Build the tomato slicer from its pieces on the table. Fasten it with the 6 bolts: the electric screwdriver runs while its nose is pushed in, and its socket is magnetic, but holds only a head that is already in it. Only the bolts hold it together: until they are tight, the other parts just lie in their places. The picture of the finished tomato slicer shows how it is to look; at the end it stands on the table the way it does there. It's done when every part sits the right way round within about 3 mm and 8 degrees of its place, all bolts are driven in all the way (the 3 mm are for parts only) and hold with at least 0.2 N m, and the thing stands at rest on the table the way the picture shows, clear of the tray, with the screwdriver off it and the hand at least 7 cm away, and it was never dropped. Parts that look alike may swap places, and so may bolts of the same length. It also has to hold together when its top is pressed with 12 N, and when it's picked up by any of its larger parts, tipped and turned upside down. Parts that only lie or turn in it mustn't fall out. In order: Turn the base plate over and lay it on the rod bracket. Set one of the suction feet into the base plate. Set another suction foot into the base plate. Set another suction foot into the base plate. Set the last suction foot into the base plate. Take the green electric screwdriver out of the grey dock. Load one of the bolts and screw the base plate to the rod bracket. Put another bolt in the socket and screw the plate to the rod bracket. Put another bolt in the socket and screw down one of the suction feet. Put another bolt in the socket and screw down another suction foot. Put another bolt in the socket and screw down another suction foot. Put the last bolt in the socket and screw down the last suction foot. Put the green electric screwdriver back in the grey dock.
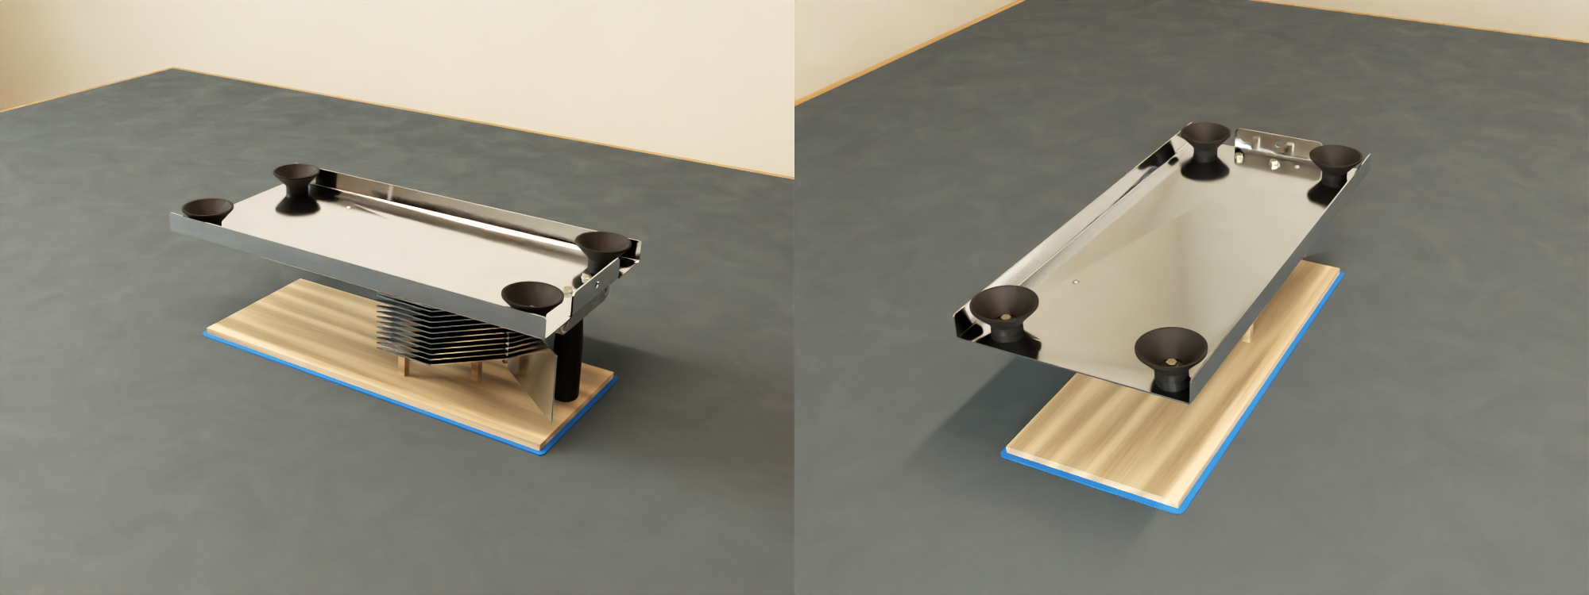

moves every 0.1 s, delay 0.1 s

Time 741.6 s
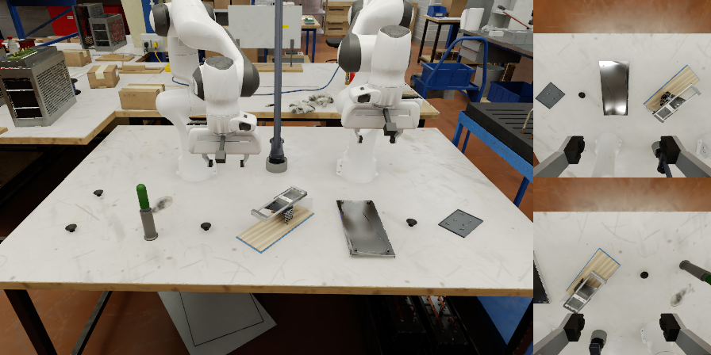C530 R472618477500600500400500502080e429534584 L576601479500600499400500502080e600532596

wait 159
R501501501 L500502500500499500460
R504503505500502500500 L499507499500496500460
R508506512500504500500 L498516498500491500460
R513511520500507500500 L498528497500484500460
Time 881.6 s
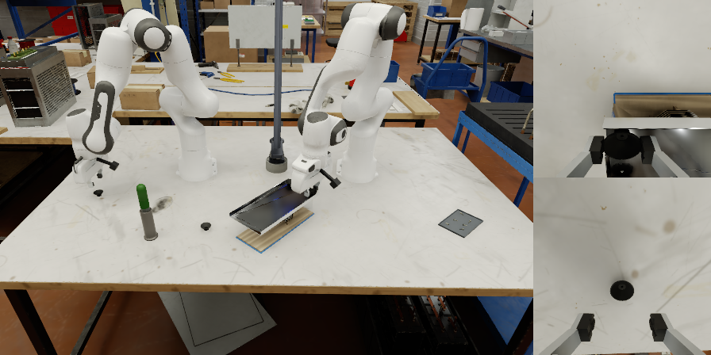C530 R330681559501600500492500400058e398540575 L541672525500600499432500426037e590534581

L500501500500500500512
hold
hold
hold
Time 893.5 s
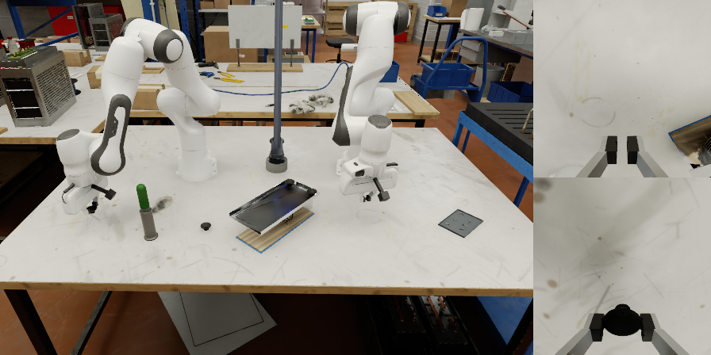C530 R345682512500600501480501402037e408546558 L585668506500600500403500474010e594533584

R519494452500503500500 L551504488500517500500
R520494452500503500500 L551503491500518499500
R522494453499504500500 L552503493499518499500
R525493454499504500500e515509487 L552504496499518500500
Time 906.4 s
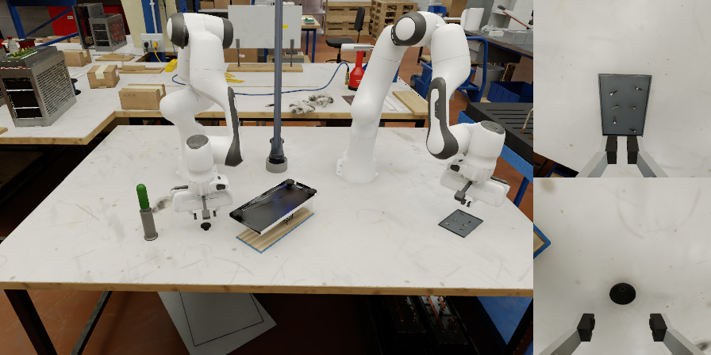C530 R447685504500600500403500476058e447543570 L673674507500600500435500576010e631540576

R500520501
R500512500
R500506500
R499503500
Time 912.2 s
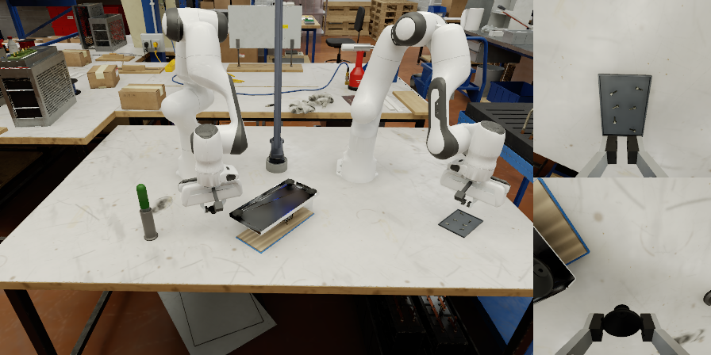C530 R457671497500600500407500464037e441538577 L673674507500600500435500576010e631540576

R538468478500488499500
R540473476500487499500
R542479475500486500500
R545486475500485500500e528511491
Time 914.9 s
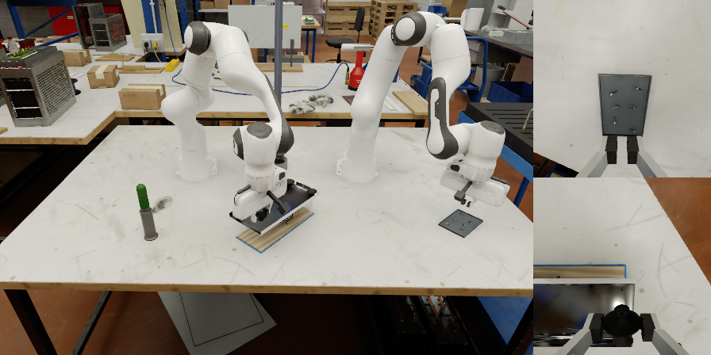C530 R496662475501600500432501427037e459549569 L673674507500600500435500576010e631540576

R500514499
R500519500
R499519501
R498513501
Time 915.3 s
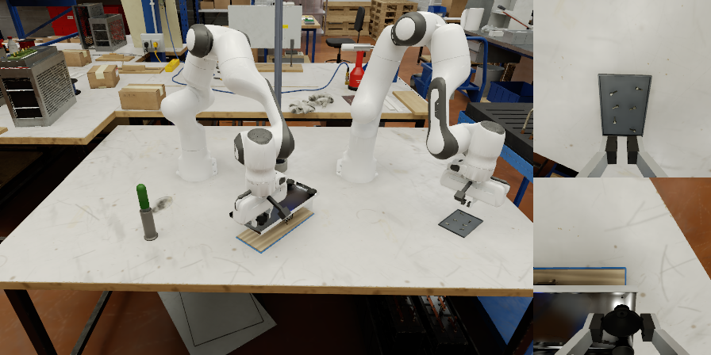C530 R496667475500600500432501427037e461551567 L673674507500600500435500576010e631540576

R499507500
R499504500
R500503500
R500502500
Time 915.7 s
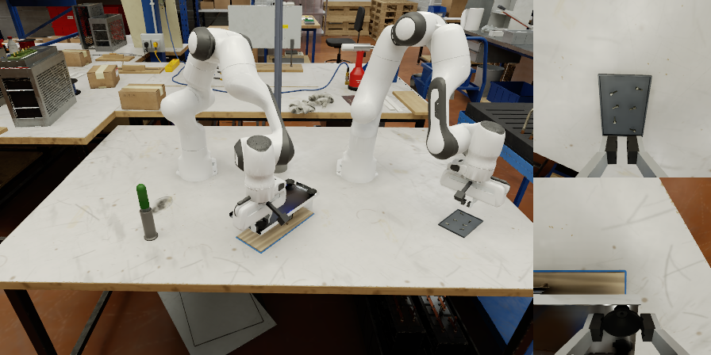C530 R495672475501600500432501427037e462553565 L673674507500600500435500576010e631540576

R500502500500500501514
R499501500500500500512
R500500500500500500500
hold
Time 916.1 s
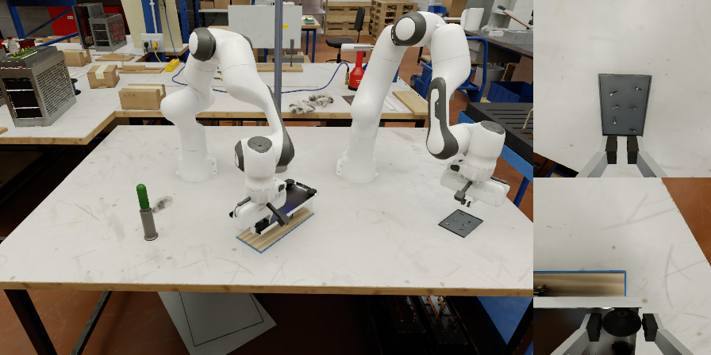C530 R495672475500600500432500427050e462553565 L673674507500600500435500576010e631540576

hold
hold
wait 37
R500498500
R500493500
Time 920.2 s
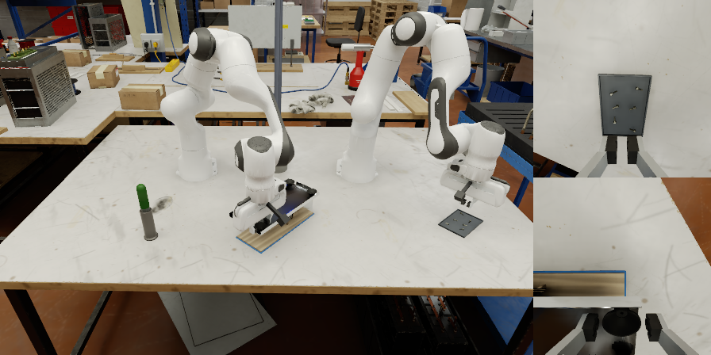C530 R495672475500600500432500427049e462553565 L673674507500600500435500576010e631540576

R498486500500500500507
R494477501500501500500
R486472503500503500500e486484513
R473472505500505500500
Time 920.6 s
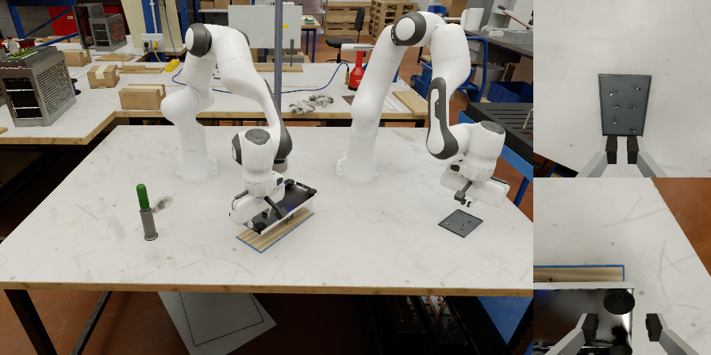C530 R493665475500600500431500428056e460550567 L673674507500600500435500576010e631540576

R460476507500508500500
R454478508501509500500
R454480508501509500500
R453481508501509500500
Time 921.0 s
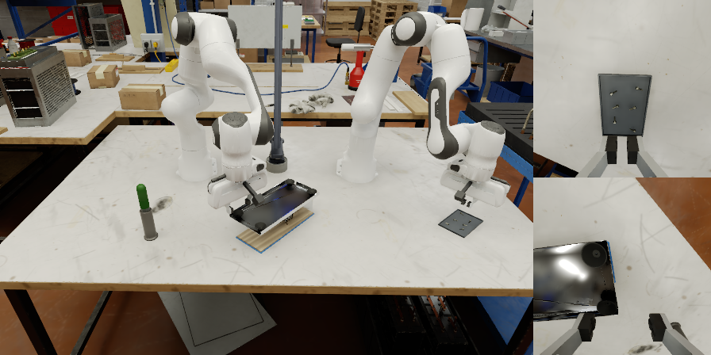C530 R477655478501600500423500436056e449542574 L673674507500600500435500576010e631540576

R453483509500509501500
R453484510500509501500
R453485510501509500500
R453485509501510500500
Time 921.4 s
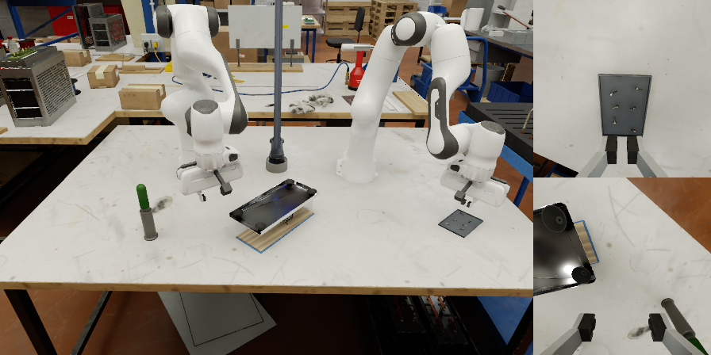C530 R457647482500600499415500447056e433536580 L673674507500600500435500576010e631540576

R453486508501510501500
R452487509500509501500
R450488509500509500500e465499519
R450489509500510500500
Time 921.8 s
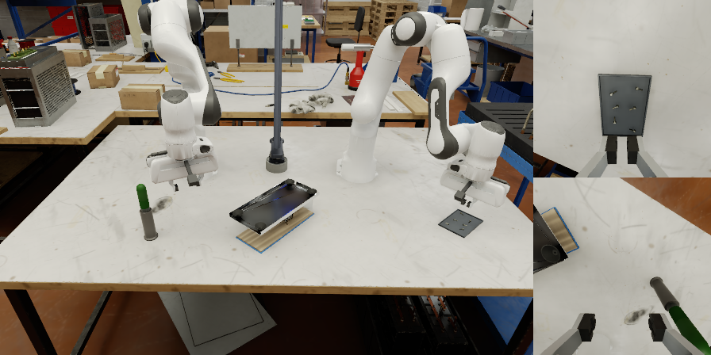C530 R436641486500600499409500459056e418533588 L673674507500600500435500576010e631540576

R450491510501510500500
R450491510501510500500
R452492510501509500500
R458494509500508501500
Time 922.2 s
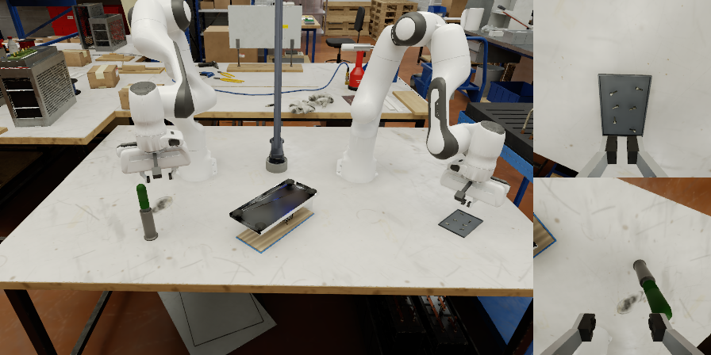C530 R415637491501600500404501473056e406533596 L673674507500600500435500576010e631540576

R465497507500507501500
R474499504500505500500e493502506
R484500502500503500500
R493499501500502501500
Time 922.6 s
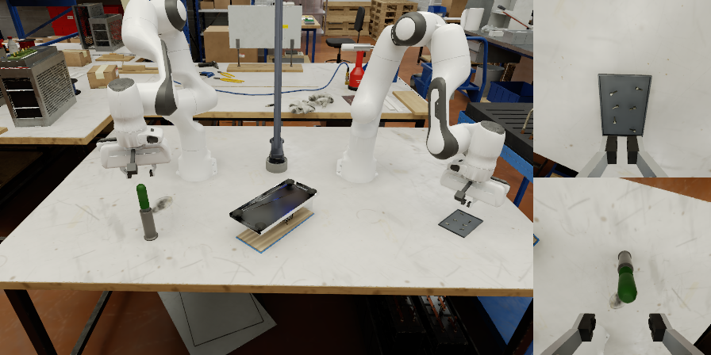C530 R401636493501600500402501482056e402534601 L673674507500600500435500576010e631540576

hold
hold
hold
hold
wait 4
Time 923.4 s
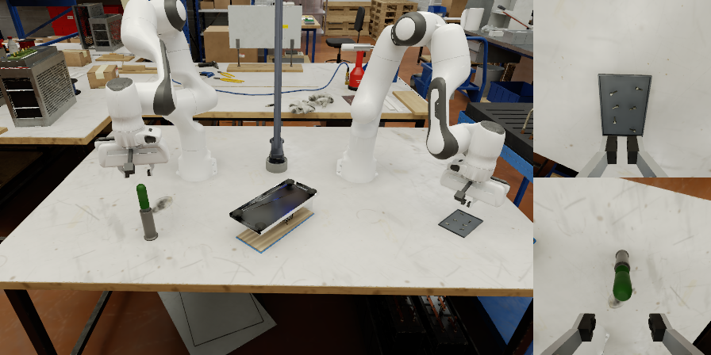C530 R401636494500600500401500483056e401534602 L673674507500600500435500576010e631540576

hold
R500501500
R500507500
R500515500
R499524500
R499531500
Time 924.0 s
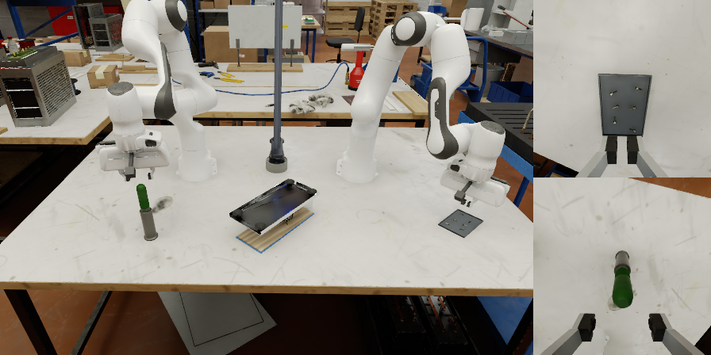C530 R400640494500600500401500483056e403534600 L673674507500600500435500576010e631540576

R500531500
R500526500
R500518500
R500511500
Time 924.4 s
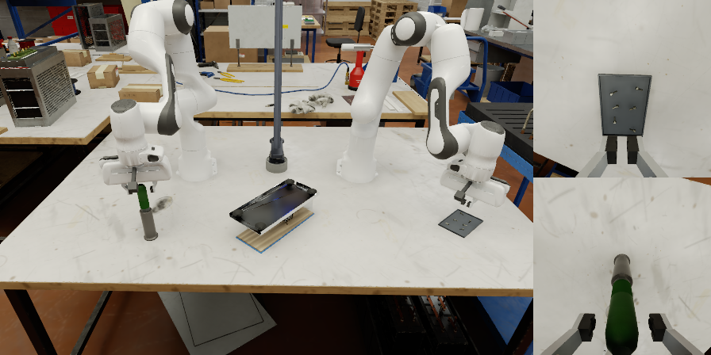C530 R400652494500600500401500483056e410533590 L673674507500600500435500576010e631540576

R500505500
R500504500
R500503500
R500503500
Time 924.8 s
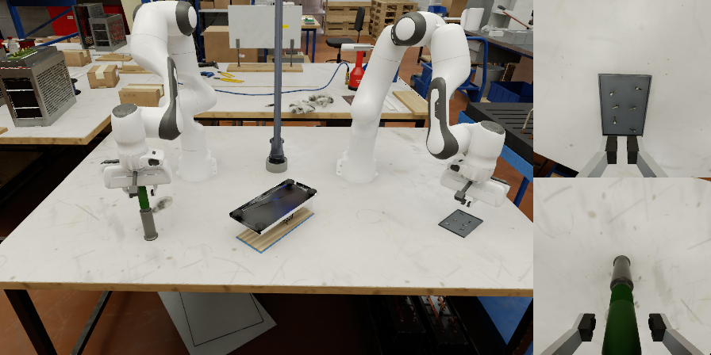C530 R400655494500600500401500483056e413534587 L673674507500600500435500576010e631540576

hold
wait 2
R500500500500500500493
hold
hold
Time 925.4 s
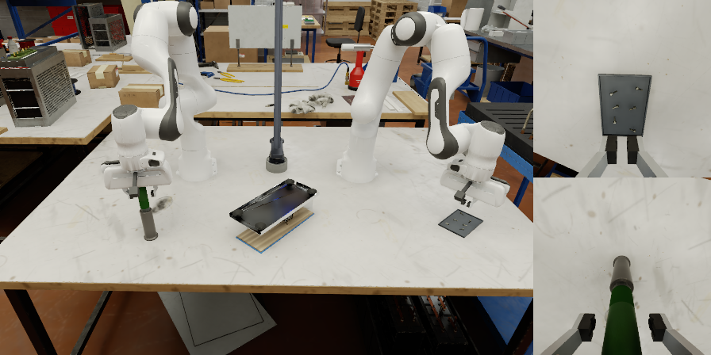C530 R400656494500600500401500483056e414534586 L673674507500600500435500576010e631540576

R500500500500500500504
R500500500500500500493
hold
hold
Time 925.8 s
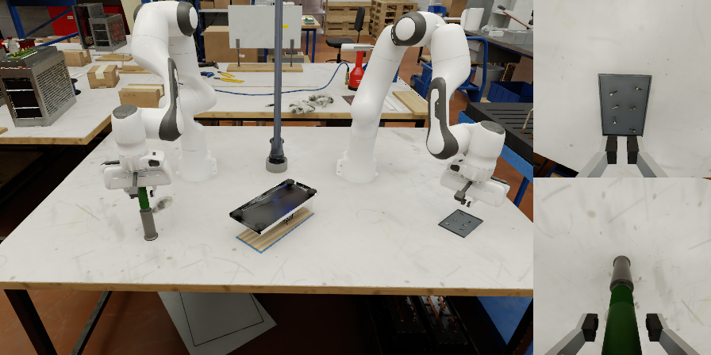C530 R400656494500600500401500483047e414534586 L673674507500600500435500576010e631540576

R500500500500500500493
hold
R500499500500500500493
hold
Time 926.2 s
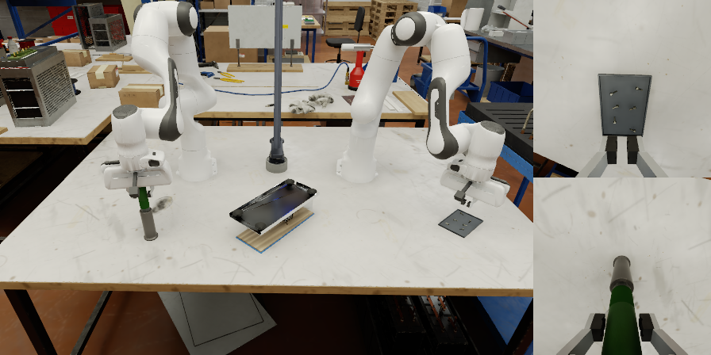C530 R400656494500600500401500483031e414534586 L673674507500600500435500576010e631540576

R500500500500500500493
R499499500
hold
R499499500500500500504
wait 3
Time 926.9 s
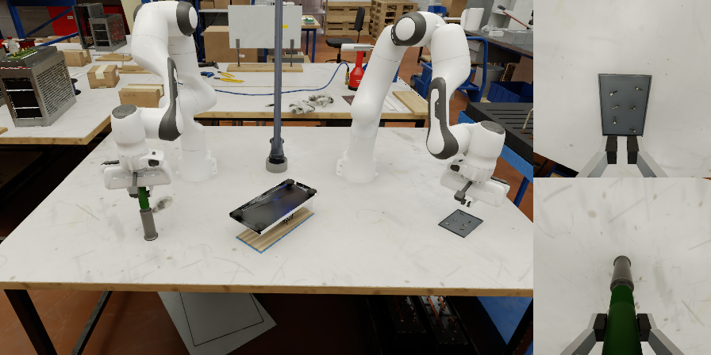C530 R400655494500600500401500483031e414534586 L673674507500600500435500576010e631540576

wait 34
L501502500
L504506501
L509512502499499500500
L514518504499499501500
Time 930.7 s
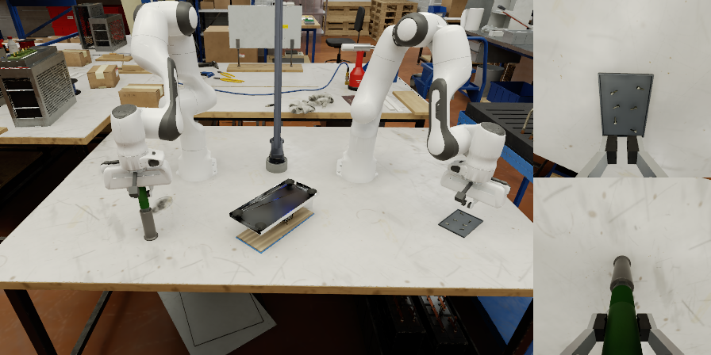C530 R400655494500600500401500483031e414534586 L674675507500600500435500576010e632541576

L516522506498499502500
L516524507498498502500
L514521505
L510515504499499500500
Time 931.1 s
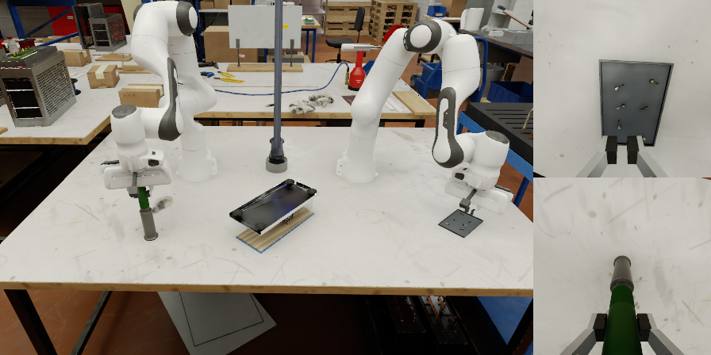C530 R400655494501600500401501483031e414534586 L681685509498600497433500574010e641546574

L506509503
hold
L501500500500500500500
hold
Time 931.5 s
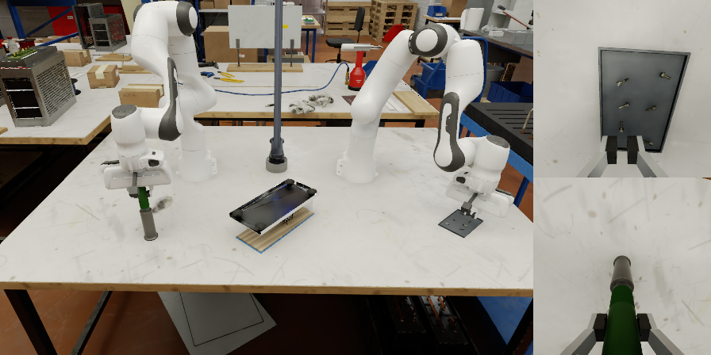C530 R400655494500600500401500483031e414534586 L683688511498600497433501574010e645549573

L500500500
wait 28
L500501500
L500507499500501500500
L499512499500502500500
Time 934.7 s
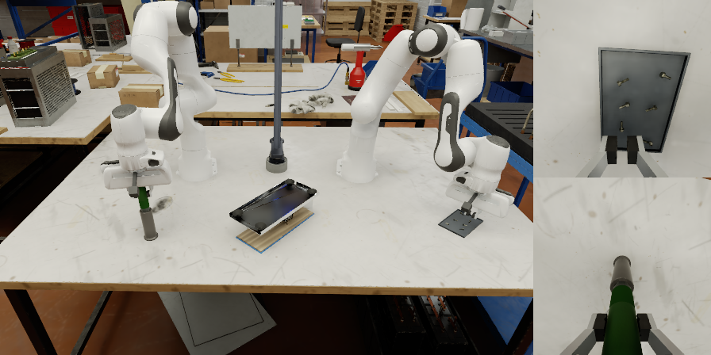C530 R400655494501600500401500483031e414534586 L683688510498600497433501574010e645549573

L498514500500502501500
L500512500
L500509500
L500505499
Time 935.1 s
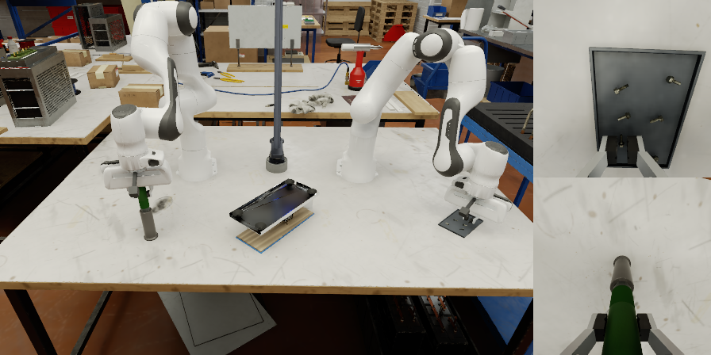C530 R400655494500600500401500483031e414534586 L683694510496600497435500576010e648552570

L501503500
L501503501
L500502500
hold
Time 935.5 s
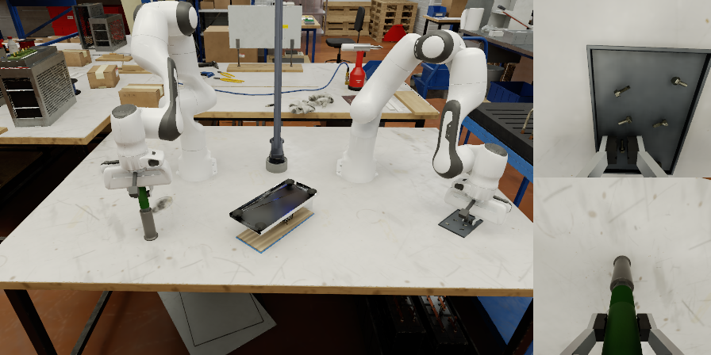C530 R400655494500600500401500483031e414534586 L683695510497600497434500576010e649554570

L500501500
L500501500
hold
hold
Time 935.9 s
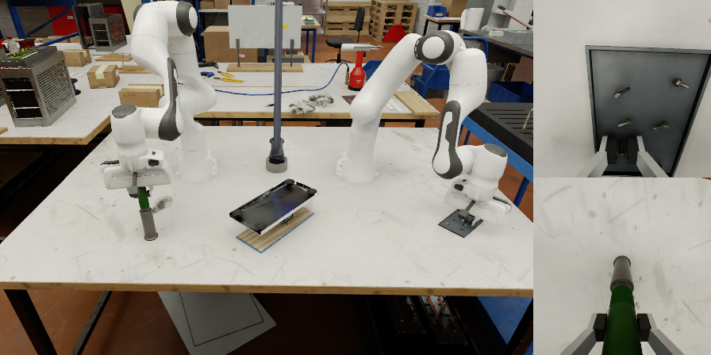C530 R400655494500600500401500483031e414534586 L683696510497600497434500576010e650554569

L500501500
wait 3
L500501500
hold
L500501500
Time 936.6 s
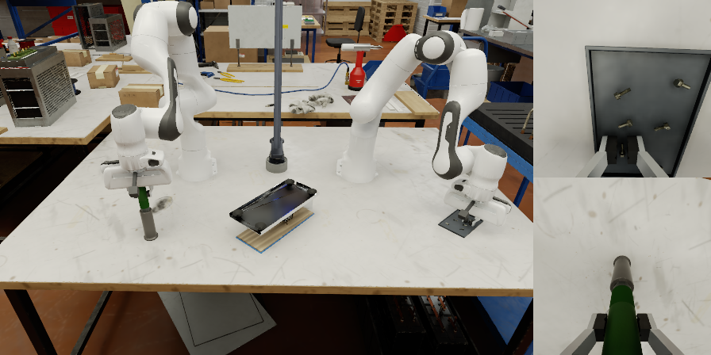C530 R400655494500600500401500483031e414534586 L683696510497600497434500576010e650554569

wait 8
L500500500
L500499500
L500499500500500500490
hold
hold
hold
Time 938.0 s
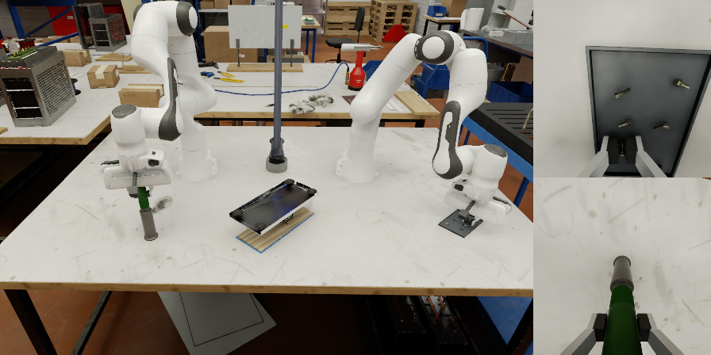C530 R400655494500600500401500483031e414534586 L683696510497600497434500576002e650554569

hold
hold
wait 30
R500497500500500501490 L500498500
R500491500 L500491500
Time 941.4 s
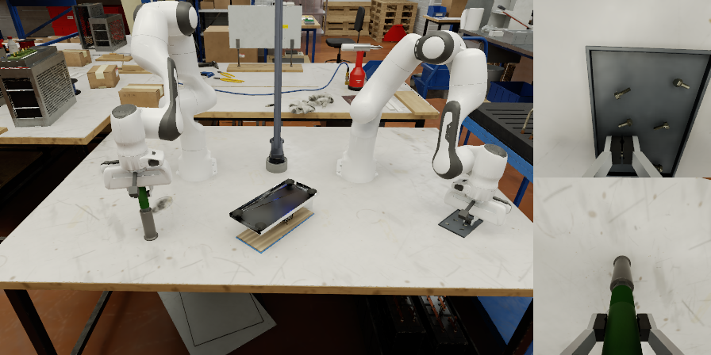C530 R400655494500600500401500483031e414534586 L683696510497600497434500576002e650554569

R500482500500500500500 L497484500500499500500
R501472500 L488479500501495503500
R501462499e473502530 L475479500502490506500
R501454499 L460483500504484510500
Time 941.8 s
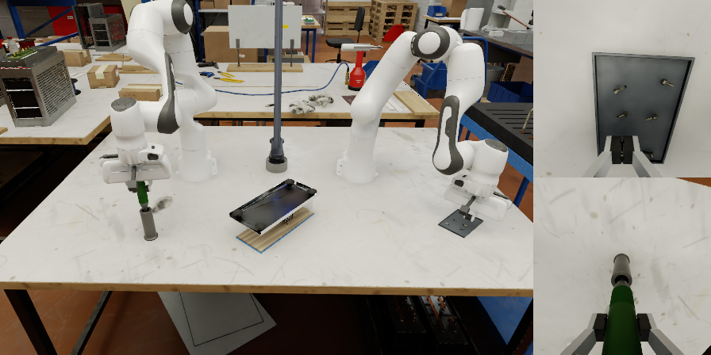C530 R400649494500600500401500483031e408533593 L681690510495600497432499573002e646550572

R502451499 L449488501506480513500
R505450500 L444489501507479513500
R512456502 L444488500508479513500
R523467504 L444488500509479513500
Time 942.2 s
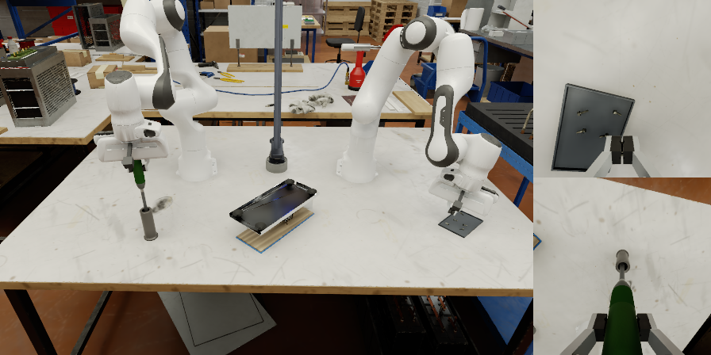C530 R401629493500600499401500483031e399535606 L661684511479598500416482551002e637544574

R535478506e494503509 L445488500510480513500
R544484508 L446488500511480513500
R549487509 L447488500512480513500
R551490509 L447487499513481512500
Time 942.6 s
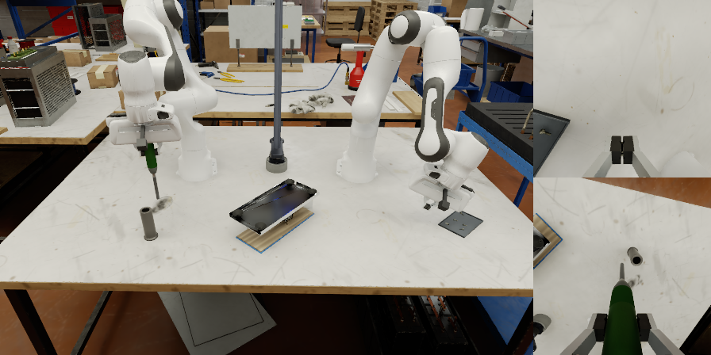C530 R414618496500600500401500484031e397536611 L638679511461592505410461519002e628540575

R551492509 L447487499514482512500
R551491509e503498495 L446487500515482512500
R552490509 L445487500515482512500
R552490508 L446487499516483511500e491498500
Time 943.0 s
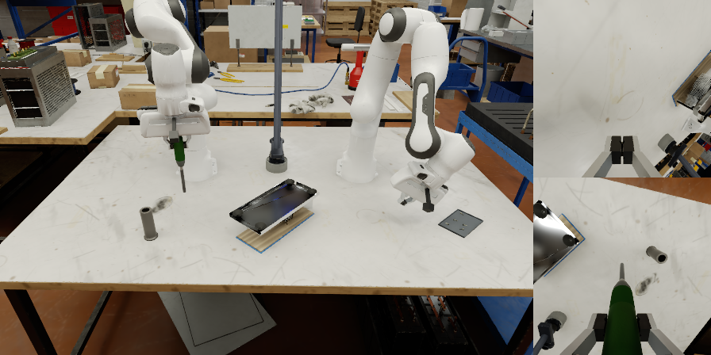C530 R436614500499600500401499484031e398535611 L615673511444582509417446484002e620537575

R552491509 L447488499517484512500
R550491510 L446488498518485512500
R550491511 L445487498518485511500
R550492510 L446487498519486511500
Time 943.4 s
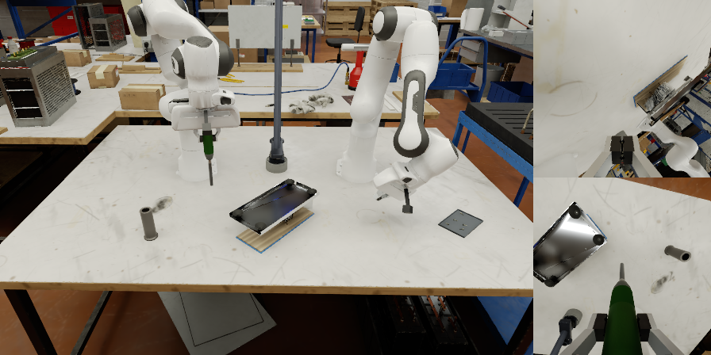C530 R455611503500600500401499484031e403534608 L595669511431571512432442455002e616537574

R550491509 L446487499520487511500
R551490508e517497486 L445488500521488511500
R552490508 L445489500521489510500
R551490509 L447489500521489510500
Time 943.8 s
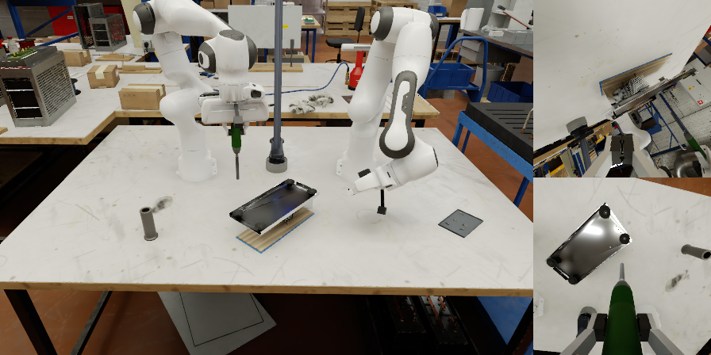C530 R477607507500600500401499483031e410533603 L572663510419556515452451427002e615538571

R551491509 L447488500522490510500e513510483
R550490508 L447487499523491510500
R548492508 L446486499522492510500
R543492507 L446486500521494509500
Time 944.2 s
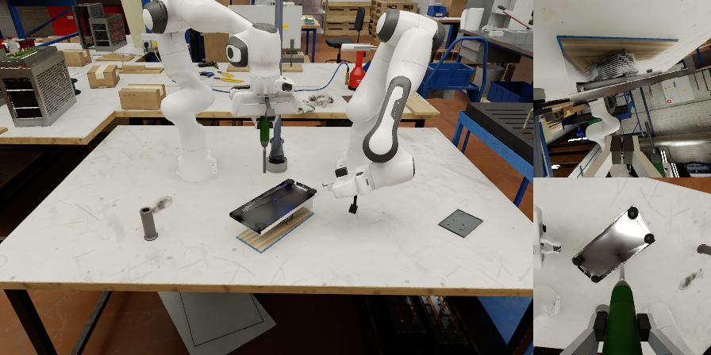C530 R501603511499600500401499483031e420532597 L546658511409537518473478407002e619541564

R534497506 L449489502517496507500
R518504503 L453494505510497504500
R505508501 L460497506504498502500
R499505499 L472499505
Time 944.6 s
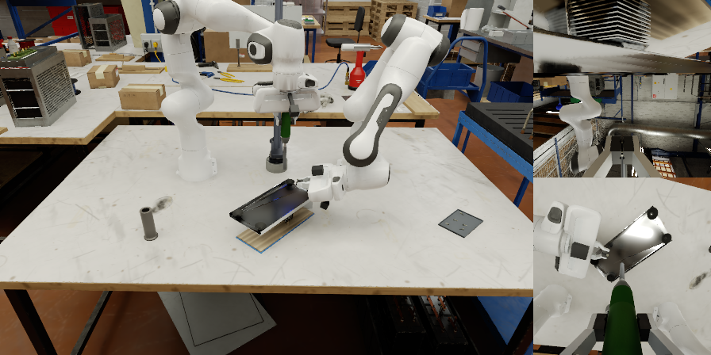C530 R516602513499600500401499483031e428532594 L524653512405523519480499402002e619546555

R499501499 L484499502
L493500501500500500500
R500499500 L498500500
hold
